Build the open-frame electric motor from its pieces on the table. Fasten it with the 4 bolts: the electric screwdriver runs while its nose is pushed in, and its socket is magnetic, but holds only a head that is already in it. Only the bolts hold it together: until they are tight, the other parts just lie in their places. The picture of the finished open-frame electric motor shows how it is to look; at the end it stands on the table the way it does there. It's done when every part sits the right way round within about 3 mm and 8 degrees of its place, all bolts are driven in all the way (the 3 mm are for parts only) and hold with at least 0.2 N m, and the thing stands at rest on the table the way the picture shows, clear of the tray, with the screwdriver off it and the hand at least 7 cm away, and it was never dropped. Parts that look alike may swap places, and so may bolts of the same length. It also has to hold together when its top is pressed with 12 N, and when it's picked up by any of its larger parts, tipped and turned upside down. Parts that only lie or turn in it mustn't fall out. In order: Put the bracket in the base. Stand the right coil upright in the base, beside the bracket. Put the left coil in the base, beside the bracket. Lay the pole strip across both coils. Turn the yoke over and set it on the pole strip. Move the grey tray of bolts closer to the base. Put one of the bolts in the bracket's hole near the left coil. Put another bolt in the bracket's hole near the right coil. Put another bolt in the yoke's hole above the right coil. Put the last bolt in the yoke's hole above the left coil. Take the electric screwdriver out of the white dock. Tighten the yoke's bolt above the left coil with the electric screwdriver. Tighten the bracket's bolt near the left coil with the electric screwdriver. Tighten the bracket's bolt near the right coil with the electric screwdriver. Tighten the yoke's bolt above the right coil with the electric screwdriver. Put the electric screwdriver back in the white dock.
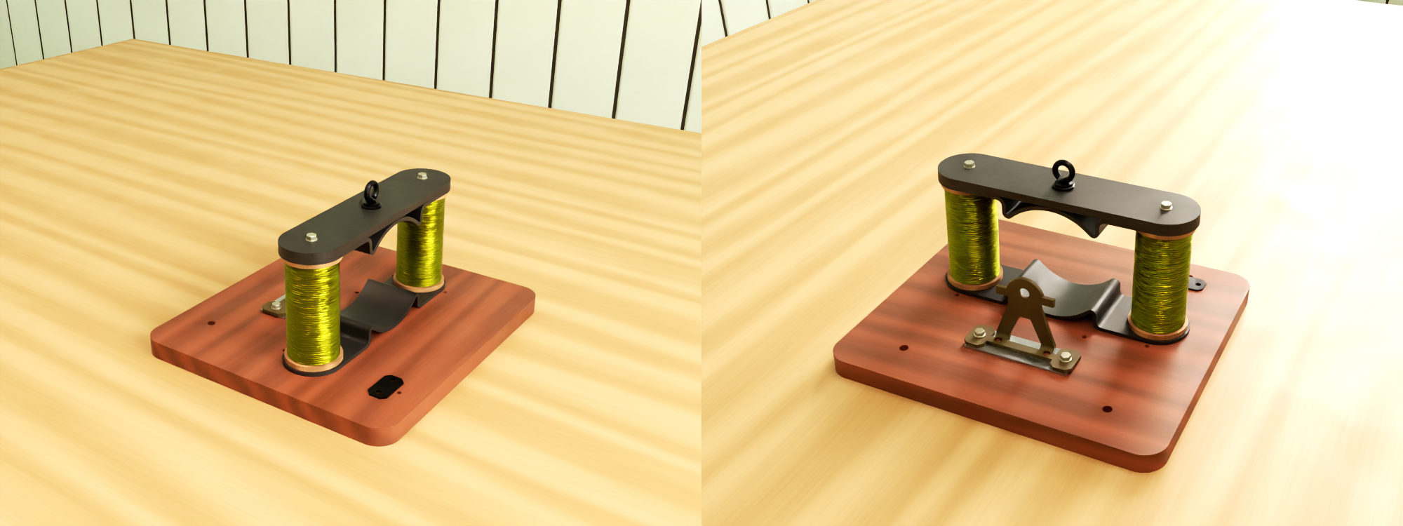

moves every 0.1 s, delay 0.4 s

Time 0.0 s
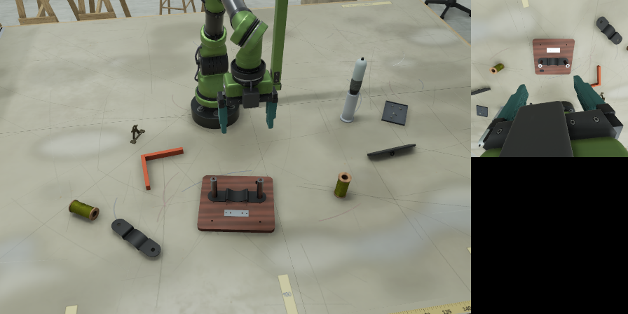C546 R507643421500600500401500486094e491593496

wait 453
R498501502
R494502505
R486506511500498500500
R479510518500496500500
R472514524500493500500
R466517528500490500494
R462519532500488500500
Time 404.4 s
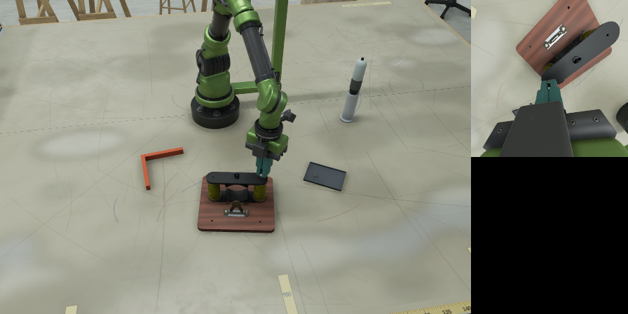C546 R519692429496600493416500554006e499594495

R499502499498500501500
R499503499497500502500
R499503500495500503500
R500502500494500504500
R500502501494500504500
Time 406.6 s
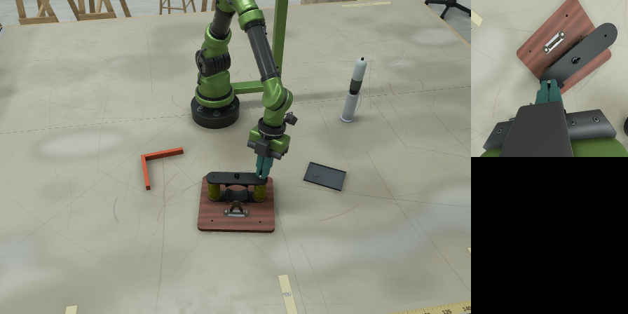C546 R519694429488598482416500554006e501593498

hold
hold
hold
hold
hold
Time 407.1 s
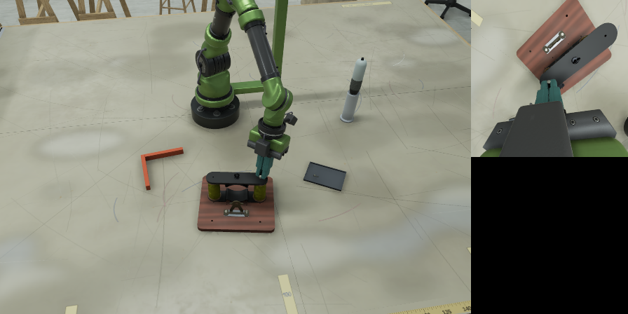C546 R519694429488598482416500554006e501593498

hold
hold
R500501500500500500515
R500501500500500500507
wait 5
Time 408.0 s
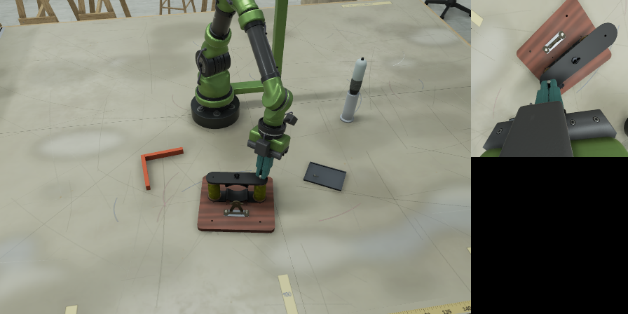C546 R519694429488598482416500554006e501593498

hold
hold
hold
hold
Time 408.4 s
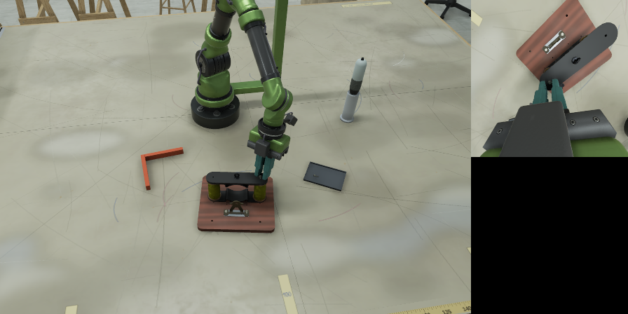C546 R519694430488598482416500554013e501594498

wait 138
R500499501
R501495502
R504490504500501498500
R508487506498506492500
R511487508497512486500
R515490509497517481500
R518493509498519478500
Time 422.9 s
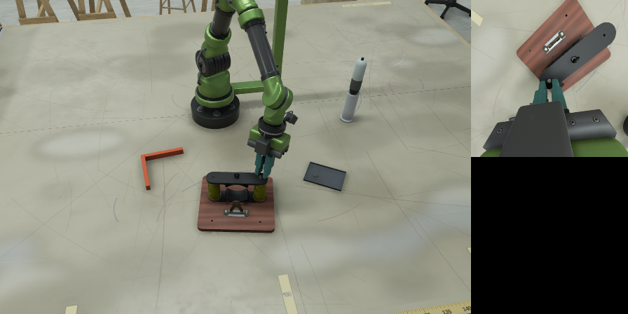C546 R520692430489598482416501555013e500593500

R519497508500519477500
R520500508501519477500
R520502508502519477500
R520502508504518477505
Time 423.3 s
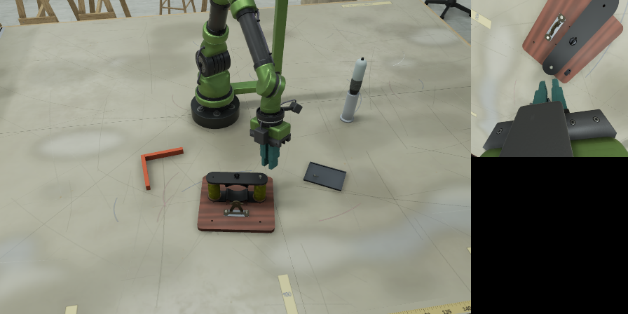C546 R526688434510597478434523571013e495590507

R521503508506517477500
R520504507507516476503
R519505507508516476500
R518505506510515476500
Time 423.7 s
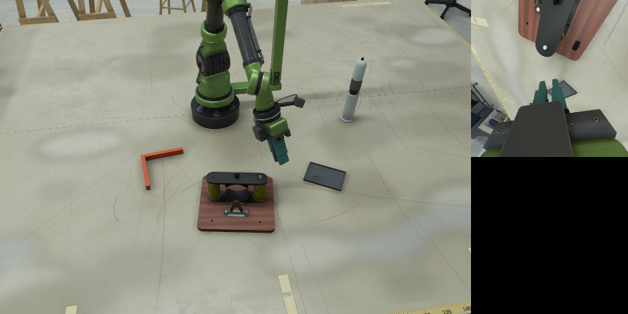C546 R534688437533591474463538585013e492589509

R518505507511514476500
R518506507512513475500
R518506506513512475500
R518507505513511478500
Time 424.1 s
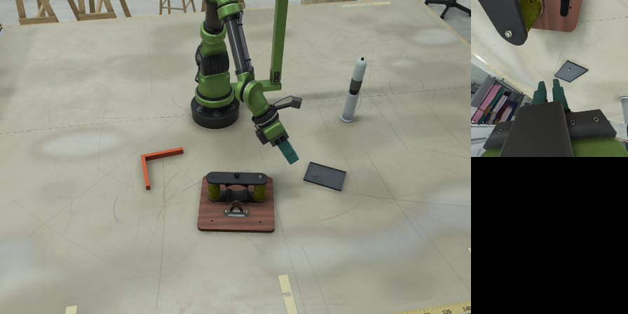C546 R542690440556578473498534594016e491589507

R520512506510508484500
R521518508507504489500
R522526510
R521531510
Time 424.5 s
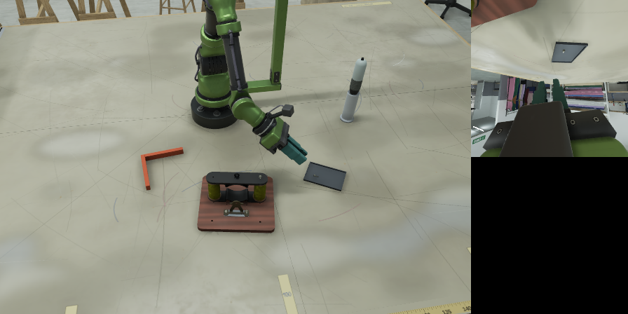C546 R551694443578557473527509596016e492593495

R515530508
R508525504
R503518501
R500511500
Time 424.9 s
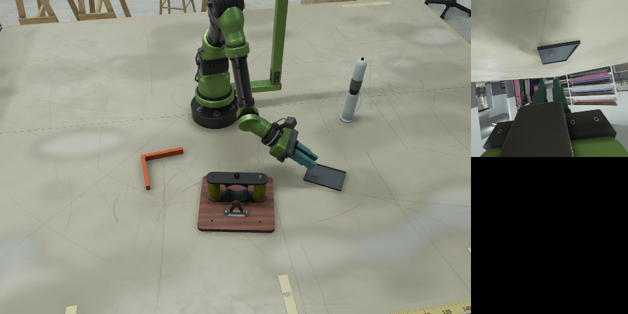C546 R559702447582550473531500595016e496599485

hold
hold
hold
hold
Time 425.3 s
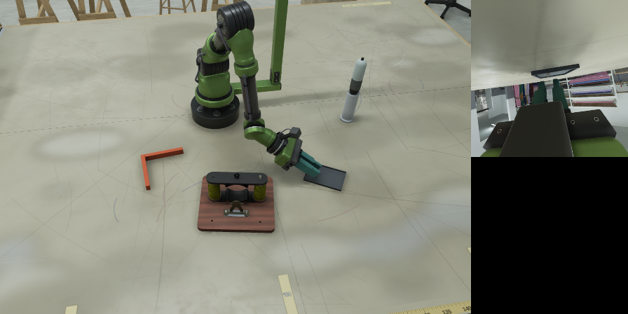C546 R562712448582550473531500595016e502607476

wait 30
R500502500
R500504500500499500500
R501505500
R501505500
R501504501
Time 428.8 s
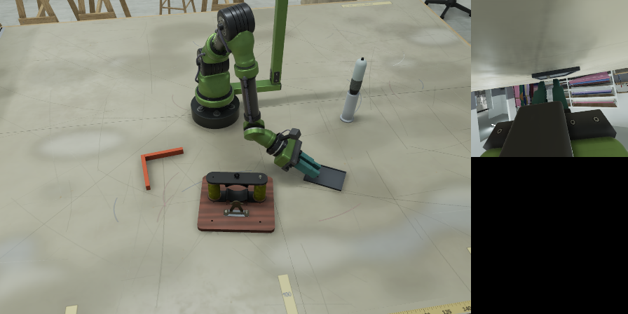C546 R562713448582550473531500595016e502608475

R500503500
hold
hold
R500501501501500501484
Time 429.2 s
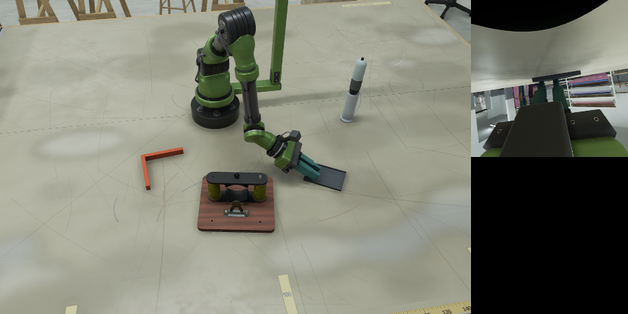C546 R562715448582550474530500595016e503610473

hold
R500501501500500500500
hold
hold
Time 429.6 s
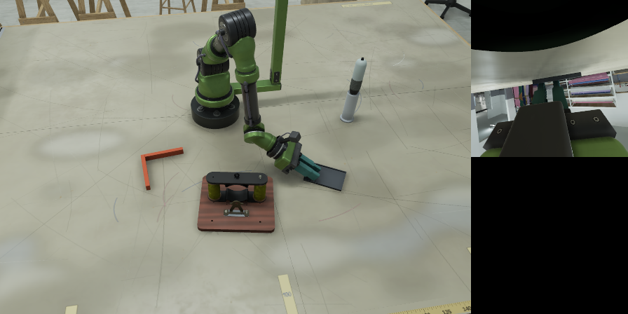C546 R563715448583550474530500595016e503610473

hold
hold
hold
hold
hold
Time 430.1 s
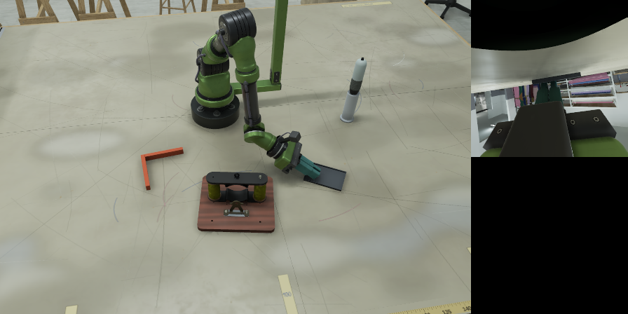C546 R563715448582550474530500595006e503610473

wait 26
R500498500
R500494500
R496487499499499502500
R490481498498498504500
R482478496494494508500
R473477495490490514500
R466478493488486519500
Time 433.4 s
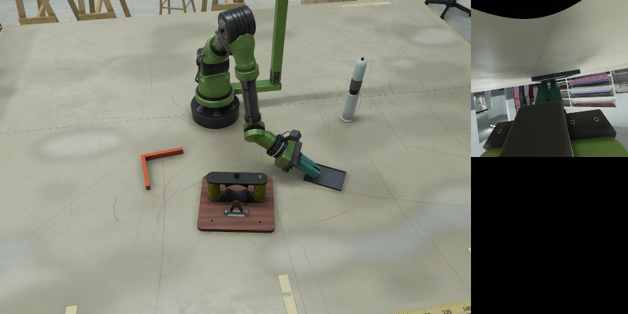C546 R562713448582551474530500595006e503609474

R463479491487484521500
R462480490487483521500
R462481490488482521500
R462483490489481521500
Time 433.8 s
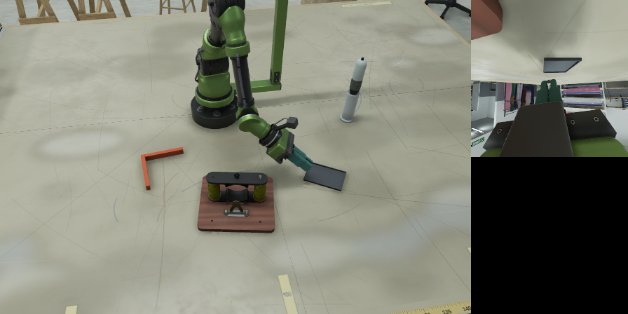C546 R553704447576561477518515597006e497599486

R461483491491479521500
R459483492493478520500
R457483492494478520500
R456484491495477520500
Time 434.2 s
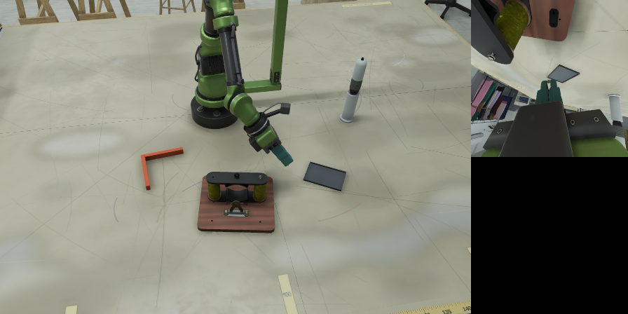C546 R536695443559578481485533593006e491591501

R455486490496476519500
R455488490498476518500
R455492490499476518500
R457499491501476517500
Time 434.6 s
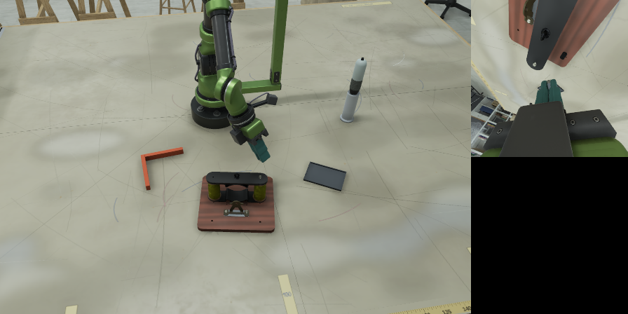C546 R516686439536593488442532575006e488589509

R460506491502477516500
R469513492502482513500
R481519494502488508500
R491519497501494504500
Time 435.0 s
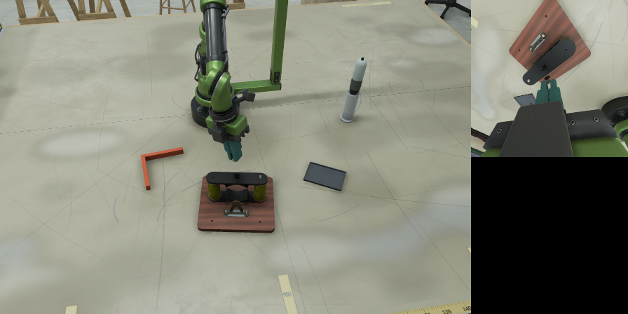C546 R499683435516599494416517552006e487589507

R496513498
R499507500
R500503500500500500500
hold
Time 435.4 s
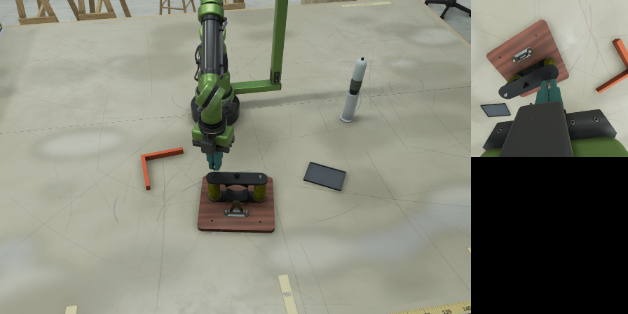C546 R487689432501600500405501531006e488591500

hold
hold
hold
hold
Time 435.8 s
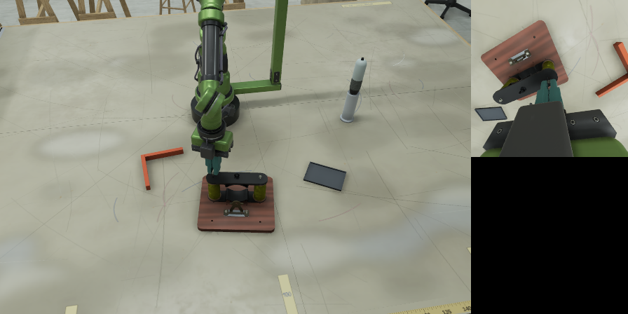C546 R487692432500600500405500530006e488592497

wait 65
R500502500501500500500
R500504499502500500500
R500504499
R500503499
hold
R500502499
R500502499498500500500
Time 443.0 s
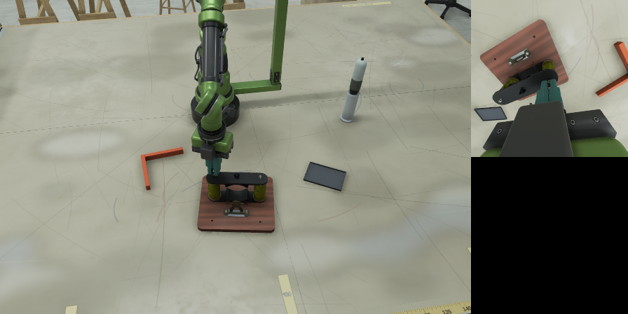C546 R487693432500600501405500530006e488593496

R500502499496500501500
R500502500493500502500
R500502500491500502500
R500502501491500503500
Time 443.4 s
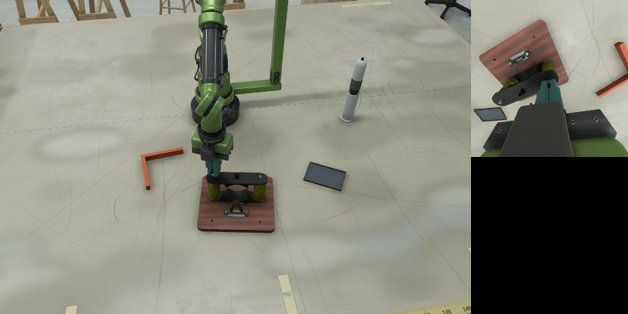C546 R487693431500600501405499530006e488593495

R500503501491500503500
R500502501
hold
R500500500500500500500
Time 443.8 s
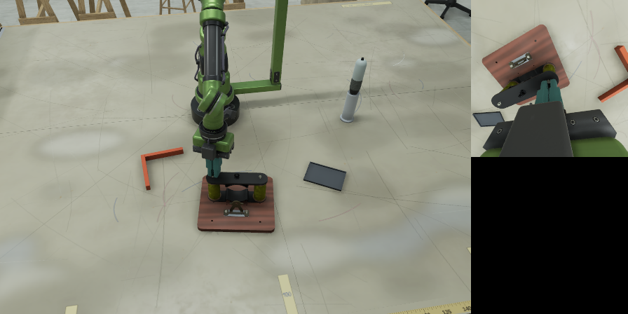C546 R487694431497599490405500530006e488591501

hold
hold
hold
hold
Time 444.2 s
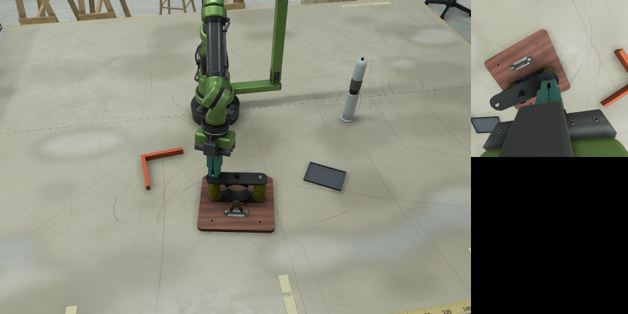C546 R487694431495598483405500530006e488590502

hold
hold
hold
hold
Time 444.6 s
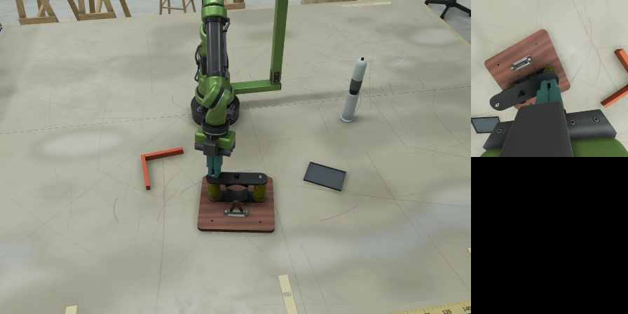C546 R487694431495598483405500530006e489590503

hold
hold
hold
hold
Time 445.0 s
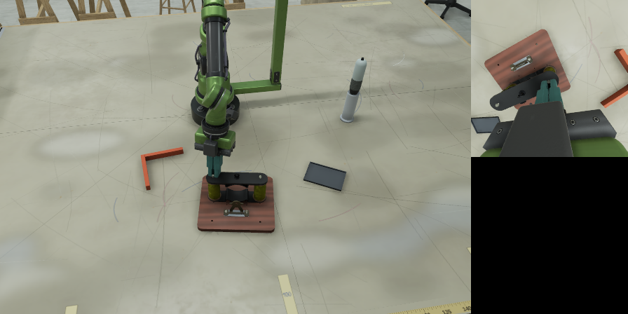C546 R487694431495598483405500530006e488590503

hold
hold
hold
hold
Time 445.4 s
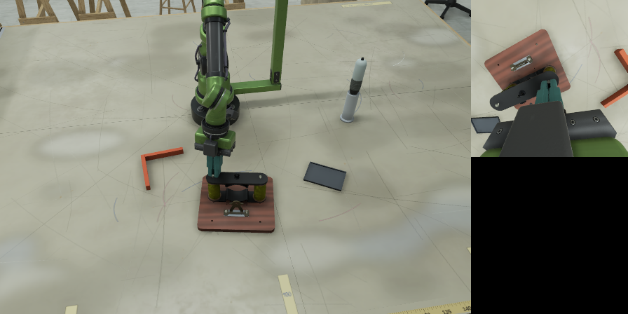C546 R487694431495598483405500530006e488590502

hold
hold
hold
hold
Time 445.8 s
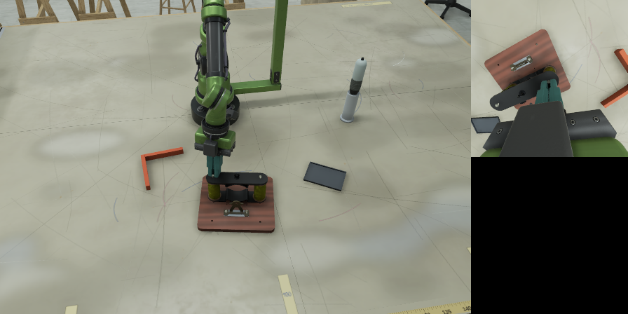C546 R487694431495598483405500530006e488590502

hold
R500500500500500500515
R500500500500500500507
hold
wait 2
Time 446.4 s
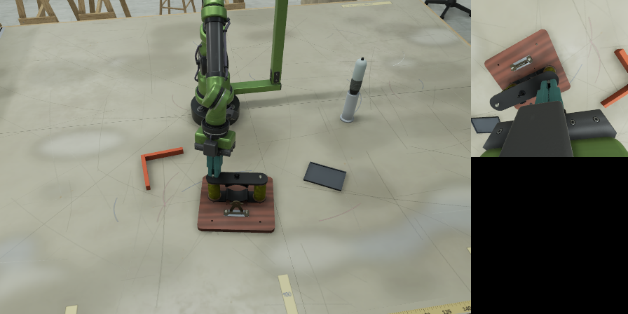C546 R487694431495598483405500530006e488590502

hold
hold
hold
hold
